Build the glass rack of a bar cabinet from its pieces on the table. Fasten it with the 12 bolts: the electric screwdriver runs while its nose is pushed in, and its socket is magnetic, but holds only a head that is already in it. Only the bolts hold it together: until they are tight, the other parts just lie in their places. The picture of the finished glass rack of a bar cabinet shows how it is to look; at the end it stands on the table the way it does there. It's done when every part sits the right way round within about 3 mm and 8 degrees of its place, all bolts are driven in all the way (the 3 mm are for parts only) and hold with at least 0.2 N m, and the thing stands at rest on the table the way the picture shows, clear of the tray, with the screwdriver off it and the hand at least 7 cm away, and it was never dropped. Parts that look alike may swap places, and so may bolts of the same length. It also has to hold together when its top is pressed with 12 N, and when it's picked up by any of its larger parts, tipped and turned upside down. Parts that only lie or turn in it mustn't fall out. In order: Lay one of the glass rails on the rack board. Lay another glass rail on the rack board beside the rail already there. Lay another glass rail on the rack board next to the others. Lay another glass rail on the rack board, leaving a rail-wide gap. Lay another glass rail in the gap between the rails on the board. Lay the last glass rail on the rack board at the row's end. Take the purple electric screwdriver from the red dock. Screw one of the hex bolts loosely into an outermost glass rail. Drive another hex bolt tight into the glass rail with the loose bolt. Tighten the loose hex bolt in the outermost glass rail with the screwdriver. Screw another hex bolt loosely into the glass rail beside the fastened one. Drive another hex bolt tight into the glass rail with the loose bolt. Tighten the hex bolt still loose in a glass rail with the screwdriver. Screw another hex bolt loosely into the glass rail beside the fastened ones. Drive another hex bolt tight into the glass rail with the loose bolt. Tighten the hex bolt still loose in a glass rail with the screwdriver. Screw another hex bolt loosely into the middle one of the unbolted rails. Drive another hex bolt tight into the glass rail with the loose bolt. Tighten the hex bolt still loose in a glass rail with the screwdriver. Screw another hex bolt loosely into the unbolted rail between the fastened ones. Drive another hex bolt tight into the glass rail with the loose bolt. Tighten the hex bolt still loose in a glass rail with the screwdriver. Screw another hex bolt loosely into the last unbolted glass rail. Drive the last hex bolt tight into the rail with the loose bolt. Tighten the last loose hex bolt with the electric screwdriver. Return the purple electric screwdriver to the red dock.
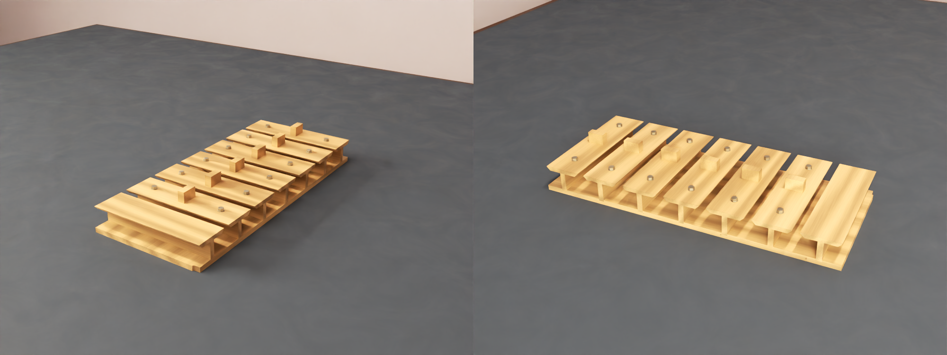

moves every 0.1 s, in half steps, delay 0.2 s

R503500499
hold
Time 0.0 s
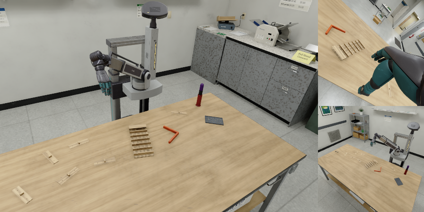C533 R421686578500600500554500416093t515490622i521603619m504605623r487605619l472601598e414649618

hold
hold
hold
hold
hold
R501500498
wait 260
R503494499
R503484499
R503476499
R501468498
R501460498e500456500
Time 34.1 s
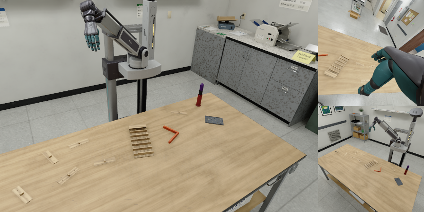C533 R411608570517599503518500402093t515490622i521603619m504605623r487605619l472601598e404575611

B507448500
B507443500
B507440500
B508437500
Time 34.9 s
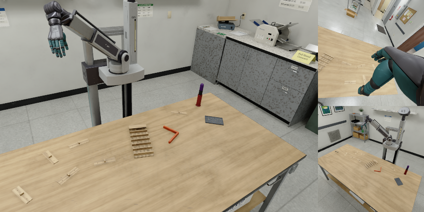C533 R371608537517598503518500402093t515490622i521603619m504605623r487605619l472601598e364575578

B509430500
B508431500
B508433500
B508436500
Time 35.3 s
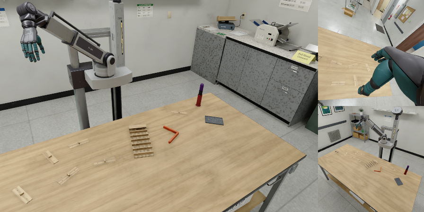C533 R346608517517598503518500402093t515490622i521603619m504605623r487605619l472601598e340575559

B508439500
B507443500
B506447500
B506453500
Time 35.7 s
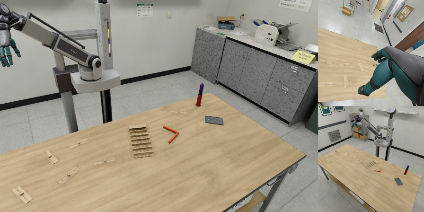C533 R325608499517598503518500402093t515490622i521603619m504605623r487605619l472601598e319575541

B505459500
B504465500
B503471500
B503478500
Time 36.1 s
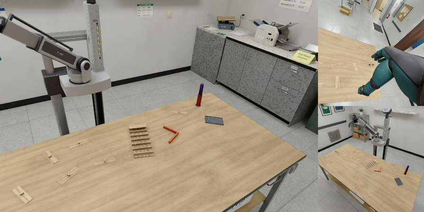C533 R311608487517598503518500402093t515490622i521603619m504605623r487605619l472601598e304575529

B502485500
B501493500
hold
hold
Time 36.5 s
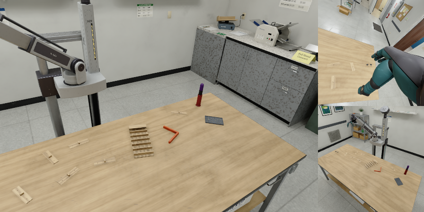C533 R305608483517598503518500402093t515490622i521603619m504605623r487605619l472601598e299575525

hold
hold
hold
hold
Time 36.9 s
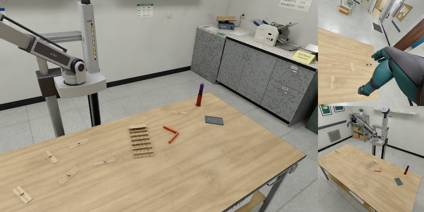C533 R305608483517598503518500402093t515490622i521603619m504605623r487605619l472601598e299575525

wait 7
Rm500498500
Ri498500500m500480500r500490503l500497501
Ri496500500m500457492r500466500l501481506
Ri495500500m502441473r502439482l505453501
Rm502455468r503442465l509439479
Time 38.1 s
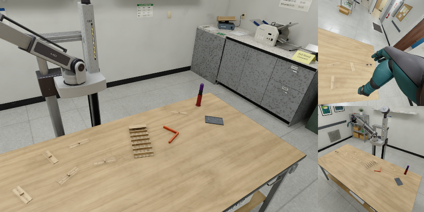C533 R305608483517598503518500402093t515490622i520603619m504593623r487600621l472599599e299575525

Rm502477477r505462460l509453470
Rm501493490r503486474l507478475
Rm500496493
Rr500499495l502499497
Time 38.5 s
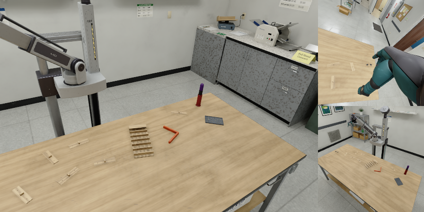C533 R305608483517598503518500402067t515490622i516603619m506540593r491534586l480536581e299575525

Rm500498496l501499498
Rl501499497
R503502497t500502500i499498501l501499496
R507510488500496500500t500506500i499495501
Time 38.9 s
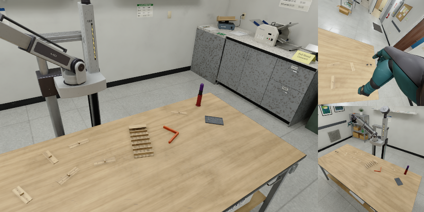C533 R305608483517598503518500402065t515490622i516603619m506536587r491532578l481533574e299575525

R514522478499492502500t500509500i499493502
R520552467496488505500t500510500i500491502
R525580461491486505500t500509499i500492502
R526590459490488504500t500511492i500492497
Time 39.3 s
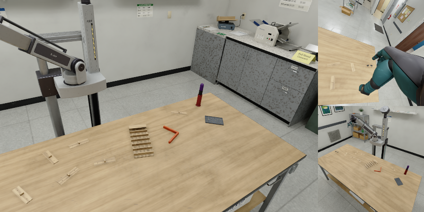C533 R308614479515599503523499403053t515499622i515596621m506536587r491532578l481532571e300580521

R526590459490488504500t500511487i500491491
R525590461490488504500t501509487i501490486
R523590460491488505500t501509491i501490487
R524590458498486506500t501509494i501490492
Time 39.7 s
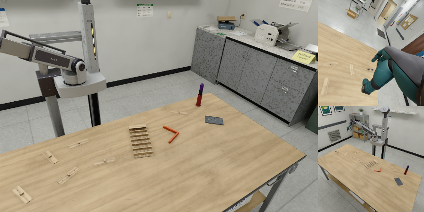C533 R313634470512599497533493406033t516512610i515584613m506536587r491532578l481532571e304599516

R525592456503484503500t501510496i501490496
R525592456507482503500t501510498i501491499
R523590455508480501500t501511499i501491499
R523590455508478501500i501495500
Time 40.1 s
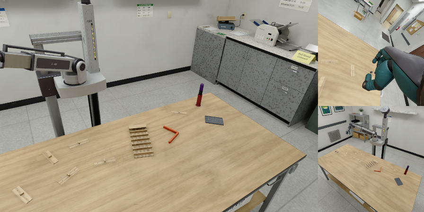C533 R318655461510599500544496411015t517524605i517572605m506536587r491532578l481532571e307615505

R523590455508478501500t500505500i501495500
R525590456506480500500t500498500i501497499
R525590456504482502500t500502497i501490495m500499497r500499497l502500497
R524590458501484503500t501511494i503483491m500498496r500499496l502499496
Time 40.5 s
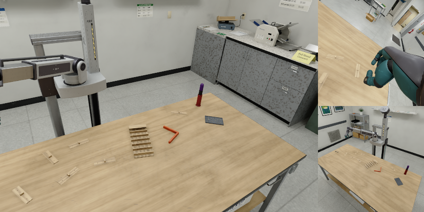C533 R323675452509599508559501419004t517531604i518565605m506536587r491532578l481532571e308631491

R524590458498486504500t502517491i504481489m500498496r500499496
R526592459497486503500t500498502i499506504m500501502r500500502l500501502
R526592459497486503500l500501502
R523592460497486503500l500501502
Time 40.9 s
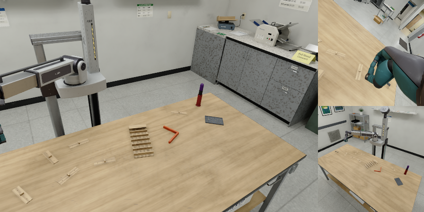C533 R328695443506599509568502427000t518540600i521551598m506535583r491531575l482531568e311648479

R523590460496486505500i499505502l501501502
R526590459496486505500m500500501
R523590460496486505500
R523590460494486504500
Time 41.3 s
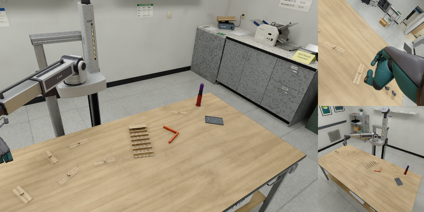C533 R333716434502600508576503435002t518532604i518563605m506536586r491531578l482532570e315665469

R526590459494486504500
R522588462494488504500
R521584465494490504500
R517582475497492503500
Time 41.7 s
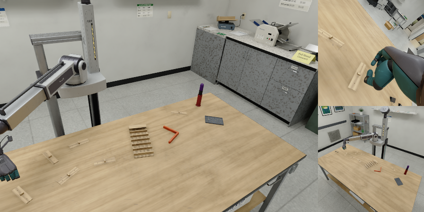C533 R337736425499600504582503443002t518532604i518563605m506536587r491531579l482533570e319682459

R513576484497494501500
R508562492r500500499
R503548497
R503524499499500502500
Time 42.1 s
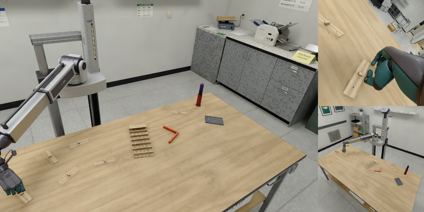C533 R340753421498600502585503447002t518532604i518563605m506536587r491531579l482533570e321697455

R503506499
hold
hold
hold
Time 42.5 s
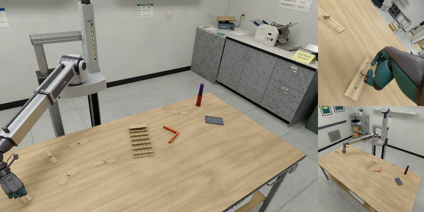C533 R340756420497600502585503447002t518532604i518563605m506536587r491531579l482533570e321699455

R500500500
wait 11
R497506503
R490518509
R489524511
R492524508
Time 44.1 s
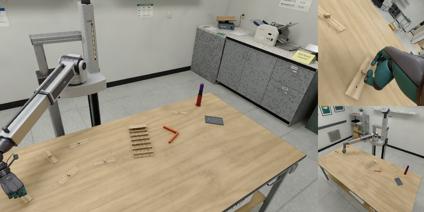C533 R339758421497600502585503447002t518532604i518563605m506536587r491531579l482533570e320701456

R496522505
R497518501
R501510498
R503504499
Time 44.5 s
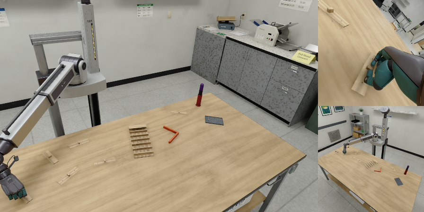C533 R338763423497600502585503447002t518532604i518563605m506536587r491531579l482533570e319705457

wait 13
Ri500499500
Rt500504500i501496499
Rt500505500i501495499
Ri501495499
